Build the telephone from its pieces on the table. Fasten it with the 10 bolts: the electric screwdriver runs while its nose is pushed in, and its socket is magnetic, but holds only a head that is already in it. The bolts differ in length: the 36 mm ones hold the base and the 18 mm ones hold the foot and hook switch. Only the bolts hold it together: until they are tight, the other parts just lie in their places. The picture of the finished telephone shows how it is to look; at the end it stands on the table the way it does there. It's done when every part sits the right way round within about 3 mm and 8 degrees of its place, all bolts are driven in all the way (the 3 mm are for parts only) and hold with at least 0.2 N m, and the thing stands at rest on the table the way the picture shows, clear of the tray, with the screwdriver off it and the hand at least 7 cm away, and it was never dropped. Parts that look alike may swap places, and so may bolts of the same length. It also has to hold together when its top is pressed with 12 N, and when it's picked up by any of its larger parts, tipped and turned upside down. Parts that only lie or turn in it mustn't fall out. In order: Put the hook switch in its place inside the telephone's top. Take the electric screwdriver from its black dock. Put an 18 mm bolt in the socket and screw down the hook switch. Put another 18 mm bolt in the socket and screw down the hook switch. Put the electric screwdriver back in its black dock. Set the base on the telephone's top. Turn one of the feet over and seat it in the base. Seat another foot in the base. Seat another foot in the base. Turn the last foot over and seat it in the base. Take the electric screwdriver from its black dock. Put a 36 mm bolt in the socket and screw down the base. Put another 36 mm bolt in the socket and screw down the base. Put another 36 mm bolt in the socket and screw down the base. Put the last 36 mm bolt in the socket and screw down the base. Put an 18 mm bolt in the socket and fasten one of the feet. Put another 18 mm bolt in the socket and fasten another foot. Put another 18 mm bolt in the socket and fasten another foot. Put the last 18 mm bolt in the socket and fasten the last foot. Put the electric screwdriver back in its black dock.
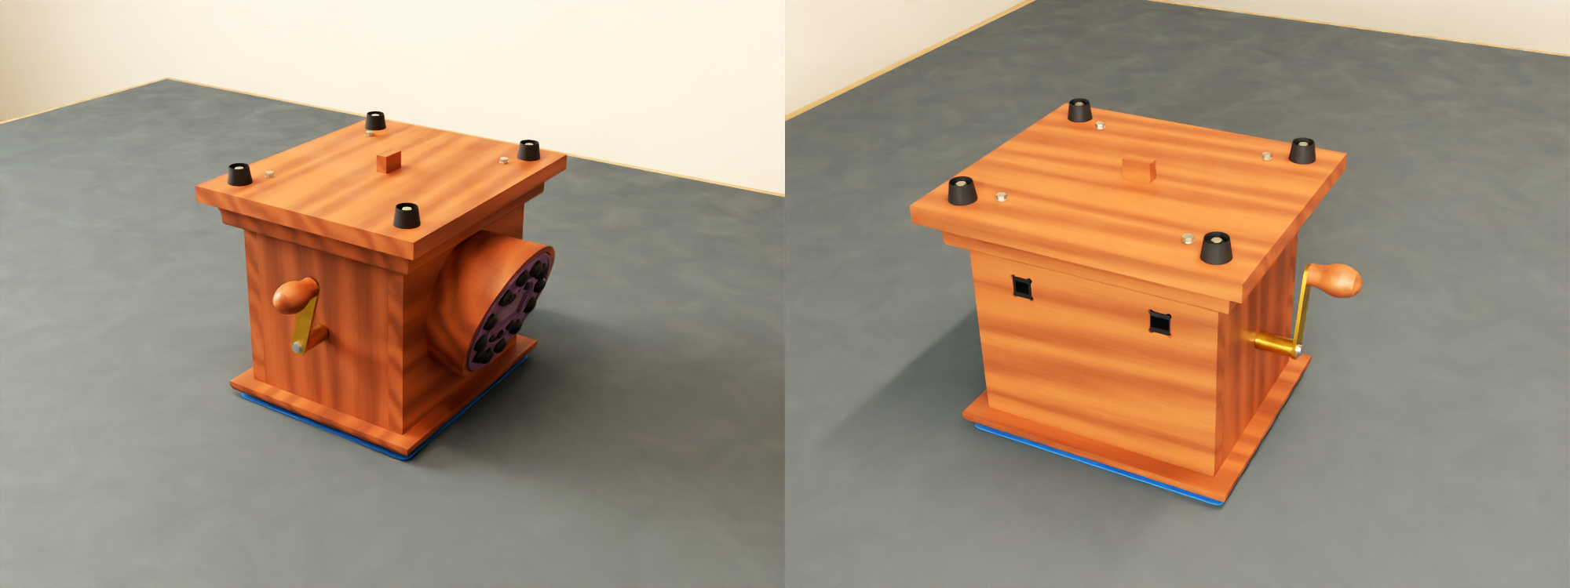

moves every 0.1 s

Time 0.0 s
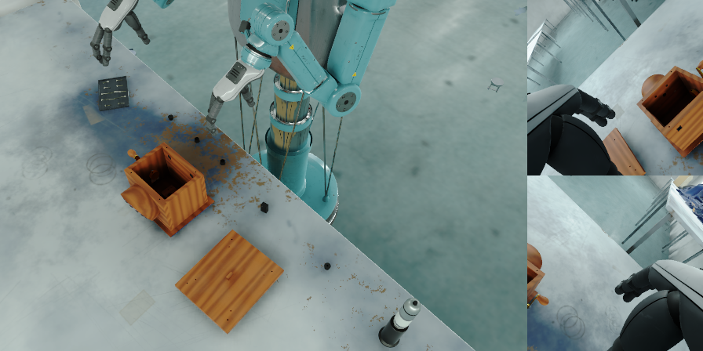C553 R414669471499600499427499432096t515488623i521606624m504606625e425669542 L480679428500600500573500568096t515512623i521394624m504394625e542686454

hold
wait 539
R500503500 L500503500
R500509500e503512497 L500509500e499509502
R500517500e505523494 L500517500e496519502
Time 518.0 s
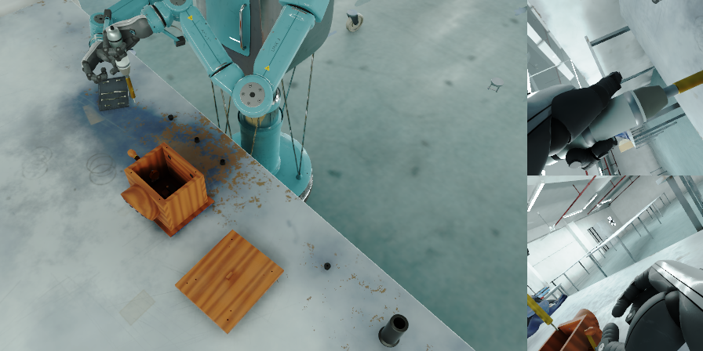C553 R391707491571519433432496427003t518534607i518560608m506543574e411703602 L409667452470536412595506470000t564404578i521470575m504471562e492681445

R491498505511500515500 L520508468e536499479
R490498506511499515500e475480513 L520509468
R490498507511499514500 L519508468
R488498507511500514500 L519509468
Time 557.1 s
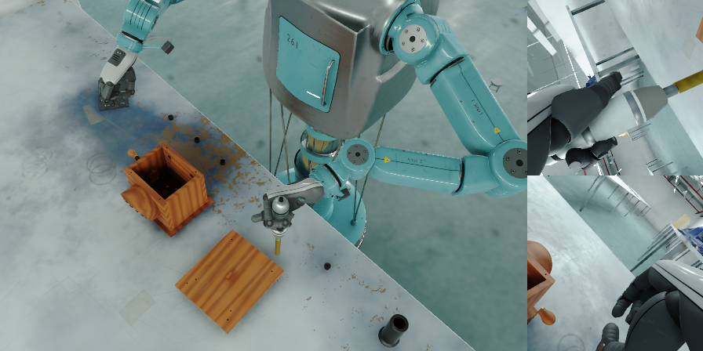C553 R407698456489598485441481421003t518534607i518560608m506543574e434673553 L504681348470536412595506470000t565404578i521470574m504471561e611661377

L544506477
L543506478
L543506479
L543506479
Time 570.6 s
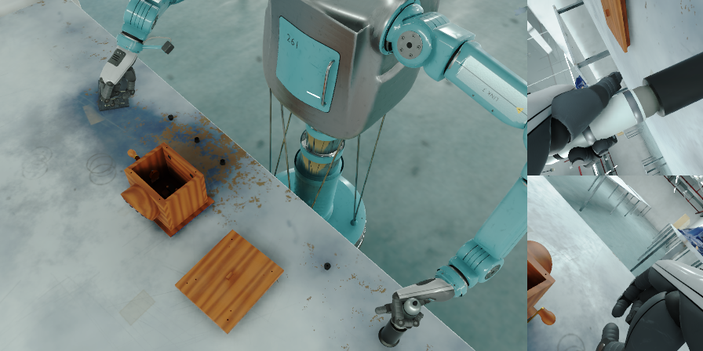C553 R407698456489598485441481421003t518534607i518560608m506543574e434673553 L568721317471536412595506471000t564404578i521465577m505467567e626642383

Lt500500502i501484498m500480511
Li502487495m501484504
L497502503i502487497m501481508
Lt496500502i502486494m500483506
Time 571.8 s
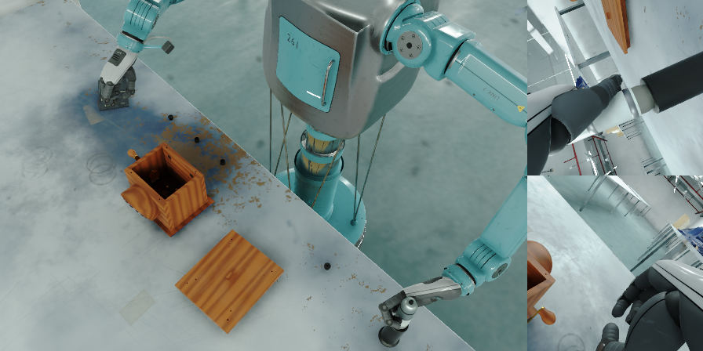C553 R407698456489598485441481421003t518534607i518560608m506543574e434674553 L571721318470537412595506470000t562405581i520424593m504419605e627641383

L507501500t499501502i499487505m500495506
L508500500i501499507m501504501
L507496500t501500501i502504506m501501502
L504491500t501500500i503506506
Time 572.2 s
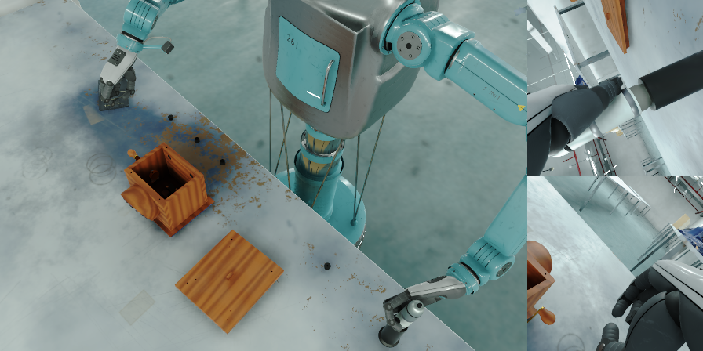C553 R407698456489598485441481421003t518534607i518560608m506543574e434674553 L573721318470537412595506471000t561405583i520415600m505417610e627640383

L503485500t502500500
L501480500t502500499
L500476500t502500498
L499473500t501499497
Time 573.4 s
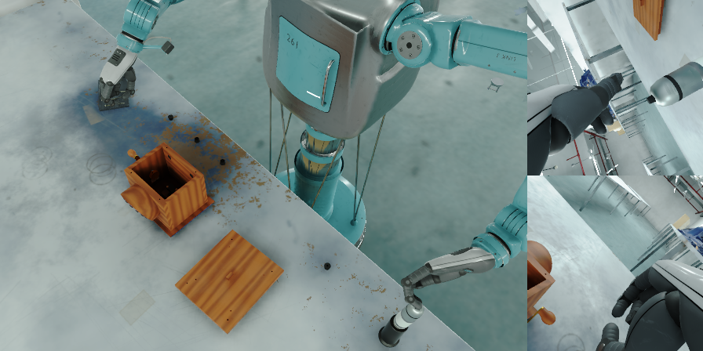C553 R407698456489598485441481421003t518534607i518560608m506543574e434673553 L574690319471537412595506471000t564405580i523420604m505416611e629613390

hold
hold
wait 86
Lt504504503i500499504m500501499
Lt512528518i498493514m500510495
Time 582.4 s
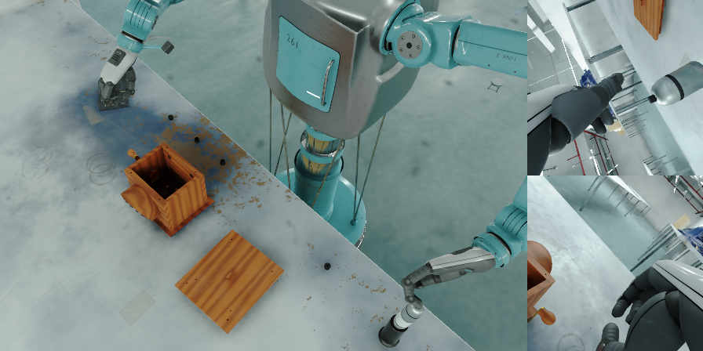C553 R407698456489598485441481421003t518534607i518560608m506543574e434673553 L574690319470537412595506471000t566407582i523419607m505417611e629613390

Lt502559536i495483519m500529485
Lt470584541i493479514m501536475
Lt443583526i495487506m501528470
Lt450559512m501514478
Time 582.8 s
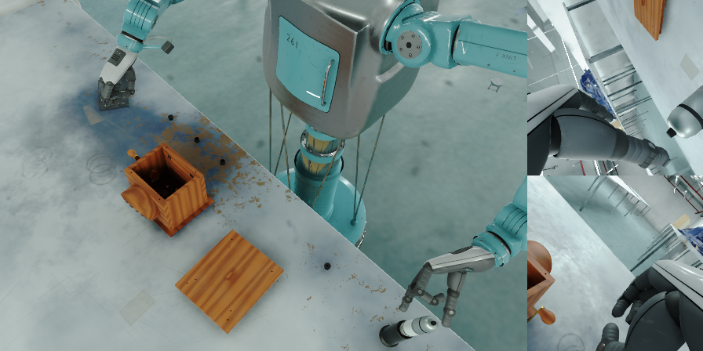C553 R407698456489598485441481421003t518534607i518560608m506543574e434673553 L574690319470537412595506471054t536494626i516397624m506454582e629613390

Lt470529498i499498499
Lt491511497m500501496
Lt494505498
hold
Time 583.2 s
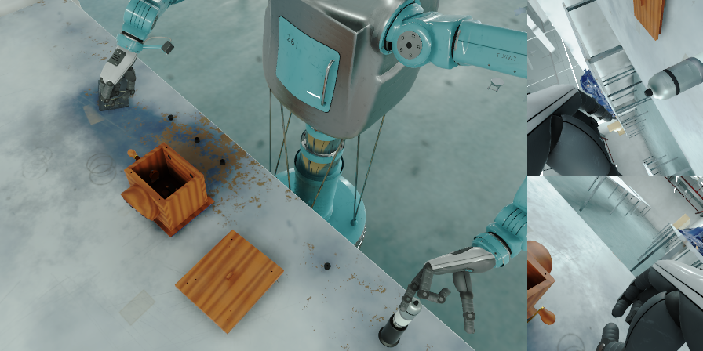C553 R407698456489598485441481421003t518534607i518560608m506543574e434673553 L574690319470537412595506470072t517512623i515395623m506456575e629613390

Lm500500499
Lt499500500
hold
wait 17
L498500500500498500500t500489501i500513502
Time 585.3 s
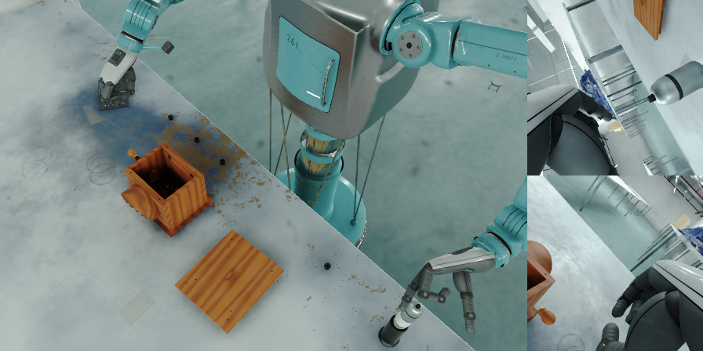C553 R407698456489598485441481421003t518534607i518560608m506543574e434673553 L574690319470537412595506471072t515512623i515395623m506456574e629613390

L495500500500496500500t500484501i500518497
L490500500500492500500t500484498i500517494
L485501500501487500500t500488492i500513486
L481502501502483500500t501487484i501512486
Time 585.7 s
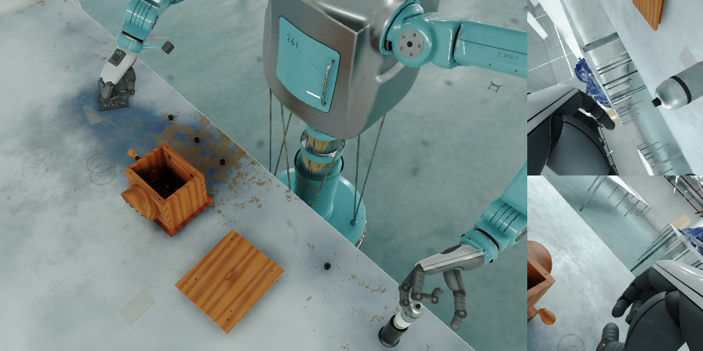C553 R407698456489598485441481421003t518534607i518560608m506543574e434673553 L571690318481537409598506482043t515494622i515416617m506456574e630614390

L478502502502482500500t501490485i501510490
L477503504502482500500t500490490i501510496
L477504505503482500500t500490496i500503499
L476505507505481500500t500495500
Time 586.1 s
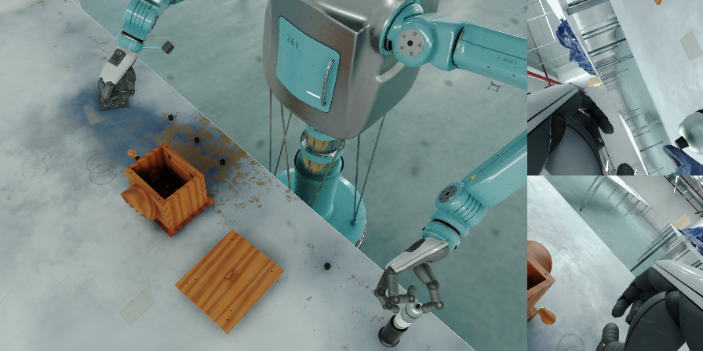C553 R407698456489598485441481421003t518534607i518560608m506543574e434674553 L562691319504540409599507508024t516481607i517428608m506456574e629620387

L475506509506481500500t500497499i501505499m500500499
L475510511508482500500t501494497i502511496m500500497
L473514512508483501500t501487495i503517493
L471518514509484503500t501486495i502514494m500500497
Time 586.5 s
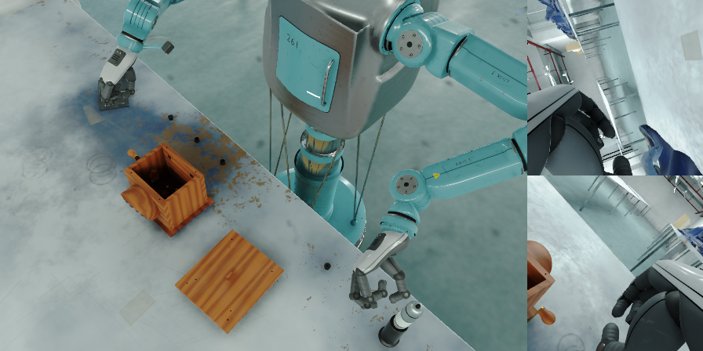C553 R407698456489598485441481421003t518534607i518560608m506543574e434673553 L554695323524548416595506531015t517475605i518435605m506456572e625637382

L468521515510485504500t500503502i498493504m500500502
L466523516511485505500
L464525518511486506500i498488505m500500502
L463525519512488507500m500500502
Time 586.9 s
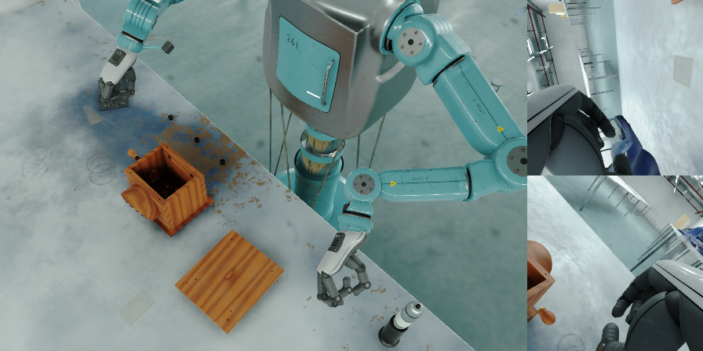C553 R407698456489598485441482421003t518534607i518560608m506543574e434674553 L539706331539564433584506554016t517474606i517432608m506456573e612664379

L462525520512490508500m500500501e459540502
L462525520512491509500
L462525521512492510500
L462524520513493511500
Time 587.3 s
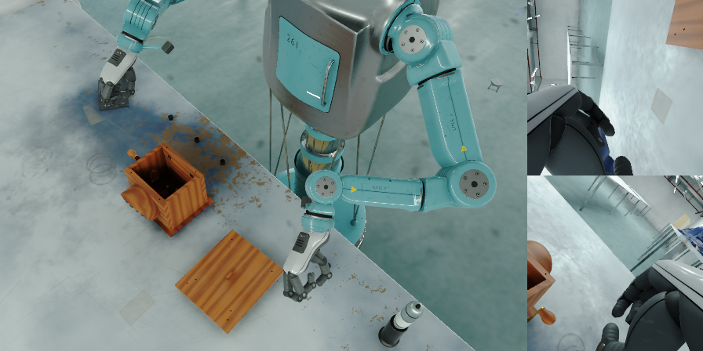C553 R407698456489598485441482421003t518534607i518560608m506543574e434674553 L525716338538577449576505565017t517476607i517431608m506456574e596679380

L461523520513494512500
L460522520513495512500
L459521520513496513500
L459519519512497513500e475513510
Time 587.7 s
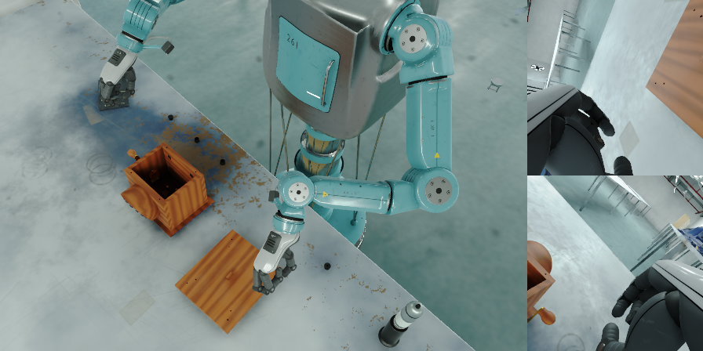C553 R407698456489598485441481421003t518534607i518560608m506543574e434674553 L505727348526592470568505573017t517476607i517431608m506456574e582688385

L460518519512498514500
L461517520513499514500
L462515520513499514500
L466516517511499512500
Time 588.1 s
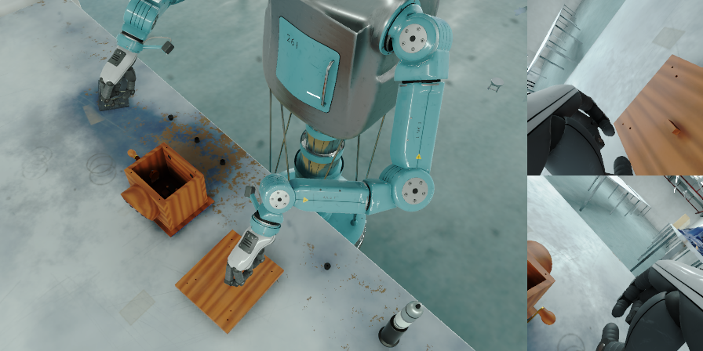C553 R407698456489598485441481421003t518534607i518560608m506543574e434674553 L488734357507599488565504576017t517476607i517431608m506456574e573693390

L474518513508499510500
L483517508505500507500
L492514504
L497510501501500501500
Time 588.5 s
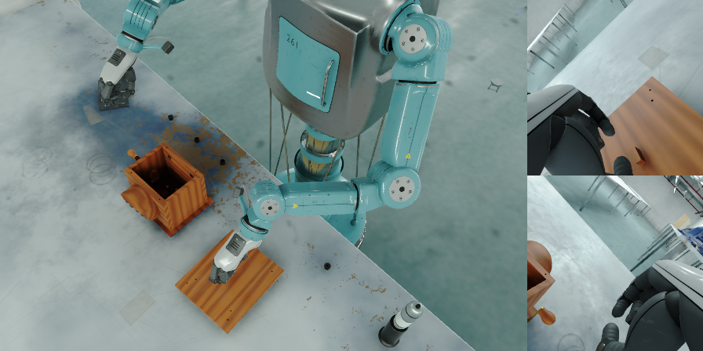C553 R407698456489598485441481421003t518534607i518560608m506543574e434674553 L479741361497600496564504576017t517476607i517431608m506456574e569695393

hold
hold
hold
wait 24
L500503500
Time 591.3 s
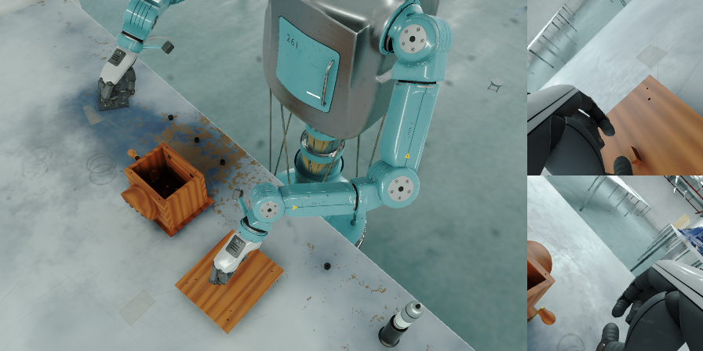C553 R407698456489598485441481421003t518534607i518560608m506543574e434674553 L479742361497600497564504577017t517476607i517431608m506456574e568696394

L500506500
L500510501
L500513501500501500500
L500513500
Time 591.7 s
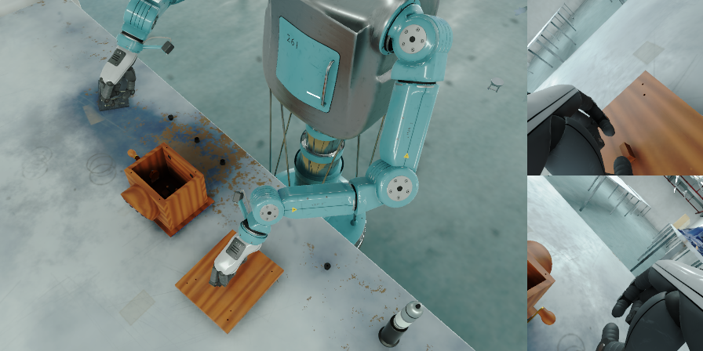C553 R407698456489598485441481421003t518534607i518560608m506543574e434674553 L479746361497600497565504576017t517476607i517431608m506456574e568696395

L500512499
L500509500
L500508500t500498500i500502500
L500506500t500498499i500502499
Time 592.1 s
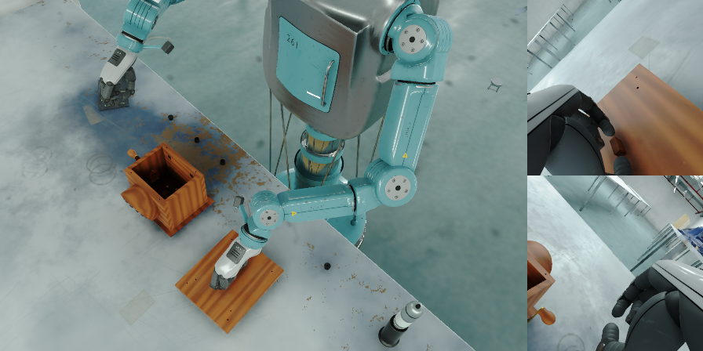C553 R407698456489598485441481421003t518534607i518560608m506543574e434674553 L479750361497600497565504576017t517476607i517431608m506456574e568697396

L500504500t501495498i501505498m500500498
L500502500t500499500i500501500m501500500
Li500499501m500500501
L500501500t500502501m500500501
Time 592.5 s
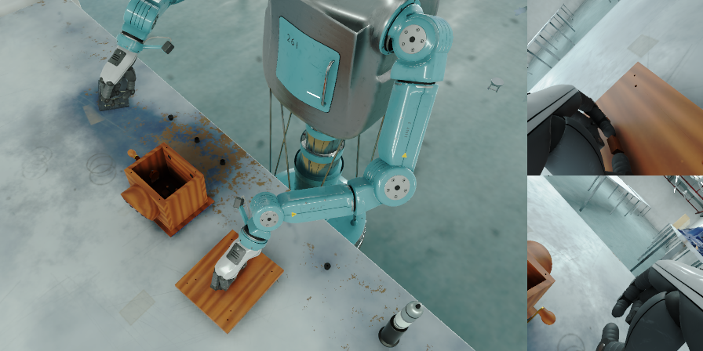C553 R407698456489598485441481421003t518534607i518560608m506543574e434674553 L479751361497600497565504576013t517473605i517433607m507457574e568697396

Lt500498501i500504500
Lt501497501
hold
Lt501496500i501505500
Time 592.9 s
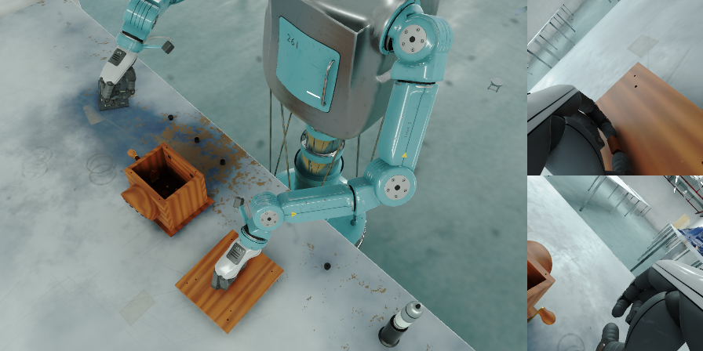C553 R407698456489598485441481421003t518534607i518560608m506543574e434674553 L479751361497600497565504576010t517471606i518436608m506457574e568697396

hold
L500500500i500505500
Lt500501500i500501499
Lt500497498i501505497m500500499
Lt501492496i502509495m500500497
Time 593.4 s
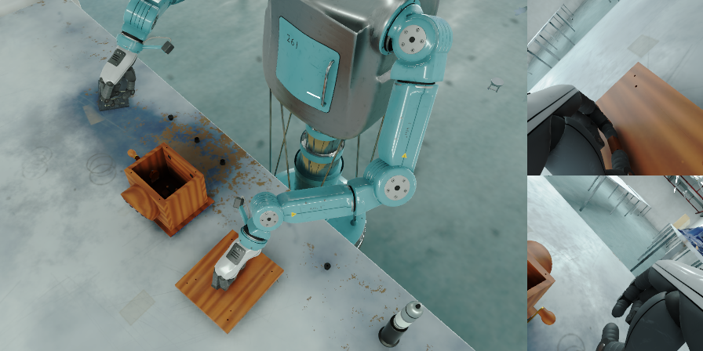C553 R407698456489598485441481421003t518534607i518560608m506543574e434674553 L479751361497600497565504576007t518469606i518439607m506457574e568697396

Lt501490495i502511494
L500500500t501491496m500500497
Lt501489495i502513494m500500497
Lm500500497
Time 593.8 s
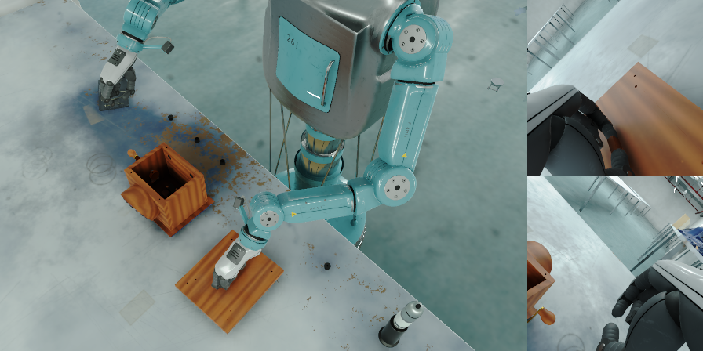C553 R407698456489598485441481421003t518534607i518560608m506543574e434674553 L479751361497600497565504576005t518468606i518439608m506456569e568697396

Lm500500497
Lm500500497
Lm500500497
Lm500500497
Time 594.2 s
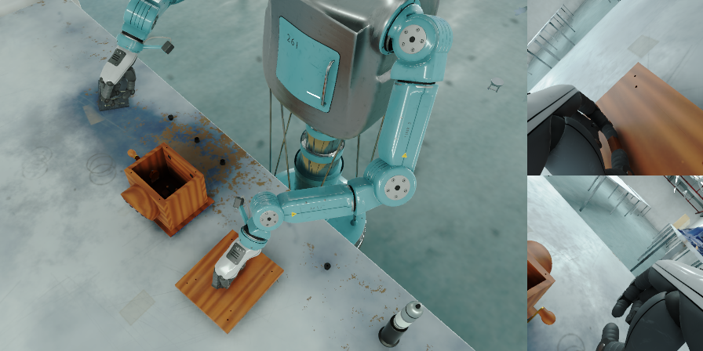C553 R407698456489598485441481421003t518534607i518560608m506543574e434674553 L479751361497600497565504576005t518468606i518439608m506456566e568697396

Lm500500497
Lm500499498
hold
L500500500m500499499
L500498500
L500496500
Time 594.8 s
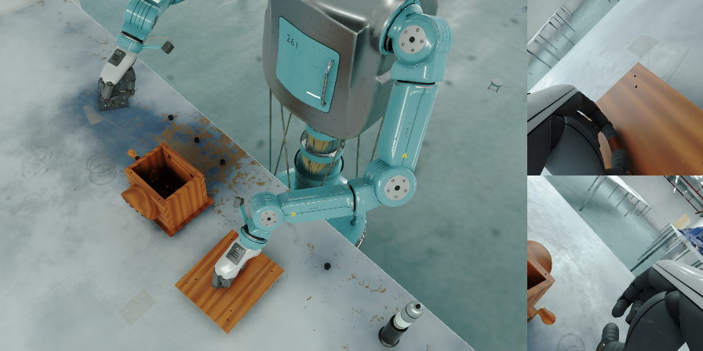C553 R407698456489598485441481421003t518534607i518560608m506543574e434674553 L479751361497600497565504576006t518468606i518439608m506455563e568697396

L500491500
L500486500
L499484500
L499485500e501495494
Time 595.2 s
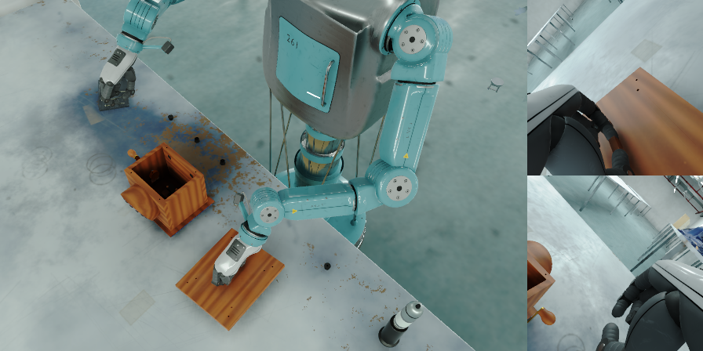C553 R407698456489598485441481421003t518534607i518560608m506543574e434674553 L479746361497600497565504576006t518468607i518440609m506455563e568697395

L499488500
L500492499
hold
L500497500
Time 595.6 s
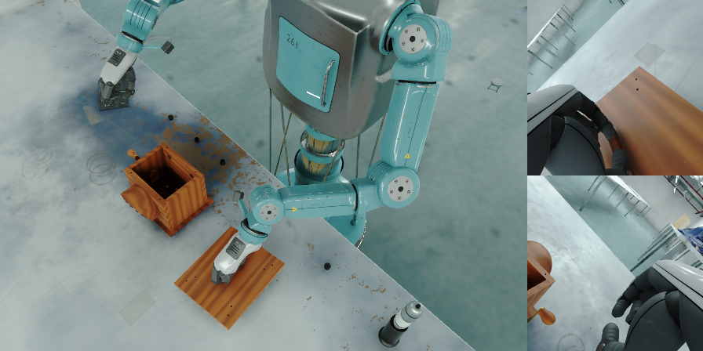C553 R407698456489598485441481421003t518534607i518560608m506543574e434674553 L479744361497600497565504576006t518468607i518440609m506455563e569696394

hold
hold
hold
hold
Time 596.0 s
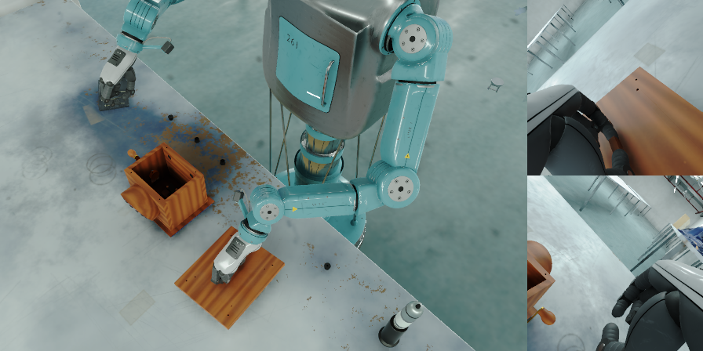C553 R407698456489598485441481421003t518534607i518560608m506543574e434674553 L479744361497600497565504576006t518468607i518440609m506455563e569696394

hold
hold
hold
hold
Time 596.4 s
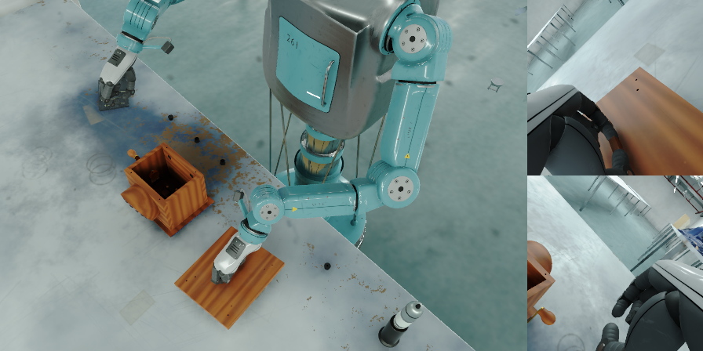C553 R407698456489598485441481421003t518534607i518560608m506543574e434674553 L479744361497600497565504576006t518468607i518440609m506455563e569696394

hold
hold
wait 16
Lt500489494
hold
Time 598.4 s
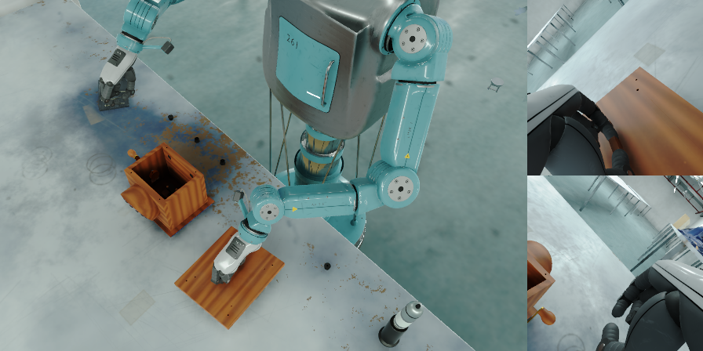C553 R407698456489598485441481421003t518534607i518560608m506543574e434674553 L479744361497600497565504576006t518468607i518440609m506455563e569696394

hold
Li503513492
hold
hold
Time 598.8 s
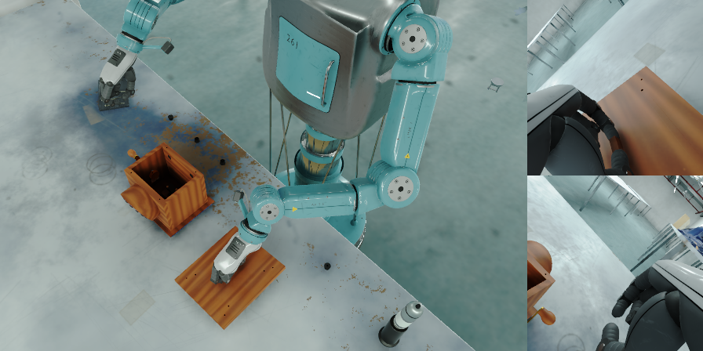C553 R407698456489598485441481421003t518534607i518560608m506543574e434674553 L479744361497600497565504576006t517468607i520440609m506455563e569696394

Lt501489494
hold
hold
hold
Lt502489494
